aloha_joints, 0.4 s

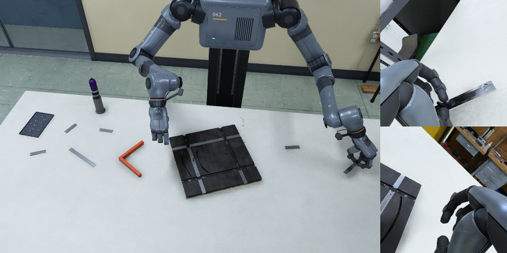R joints 14 42 -21 117 29 -76 29, 570 -229 144, 1 0 -100, 99 16 1, 9, tips 17 28 107, 26 65 109, 6 44 75, -13 40 67. L joints -1 40 -1 91 8 -70 62, 509 553 30, 0 0 -100, -56 -83 0, 2, tips 17 -32 108, 25 -56 109, 6 -44 71, -13 -41 63. Torso joints 655. Base. Camera 1376 -25 1087, -68 -9 -73, -12 99 0
[-0.016, 0.704, -0.012, 1.589, 0.140, -1.228, 1.089, 0.02, 0.017, -0.032, 0.108, 0.025, -0.056, 0.109, 0.006, -0.044, 0.071, -0.013, -0.041, 0.063, 0.243, 0.729, -0.362, 2.048, 0.501, -1.321, 0.513, 0.10, 0.017, 0.028, 0.107, 0.026, 0.065, 0.109, 0.006, 0.044, 0.075, -0.013, 0.040, 0.067, 0.655, 0.000, 0.000, 0.000]

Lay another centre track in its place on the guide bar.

[-0.062, 0.729, 0.001, 1.777, 0.204, -1.287, 0.985, 0.00, 0.017, -0.033, 0.107, 0.025, -0.055, 0.108, 0.006, -0.044, 0.071, -0.013, -0.041, 0.063, 0.243, 0.730, -0.362, 2.048, 0.501, -1.321, 0.513, 0.10, 0.017, 0.029, 0.107, 0.026, 0.065, 0.109, 0.006, 0.044, 0.075, -0.013, 0.040, 0.067, 0.655, 0.000, 0.000, 0.000]
